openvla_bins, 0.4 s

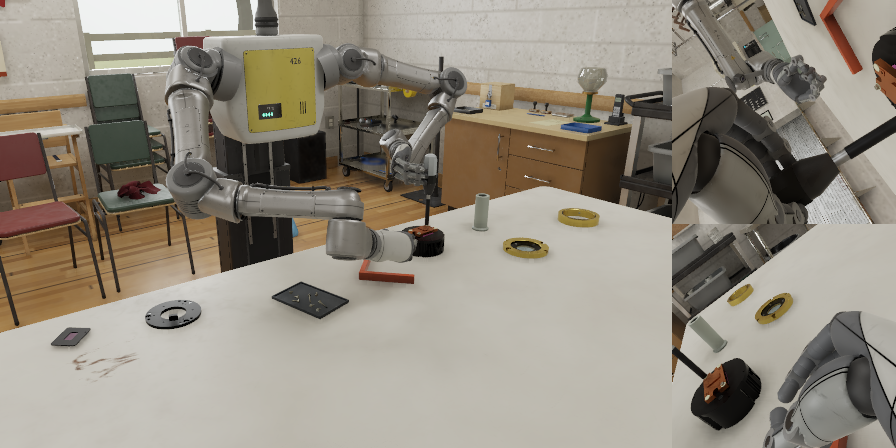R 136 46 1288, 4 9 100, 99 10 -4, 0, tips 18 40 123, 19 62 124, 7 47 80, -11 44 71. L 242 -124 1454, 70 35 -63, 71 -28 64, 27, tips 15 -27 134, 24 -71 135, 6 -71 135, -11 -70 131. Base. Camera 583, -2 -94 -35

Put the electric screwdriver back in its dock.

128 128 128 128 128 128 1 128 128 128 128 128 128 128 128 128 128 128 128 127 115 123 128 128 128 31 127 128 128 128 128 128 128 128 128 128 128 128 128 128 128
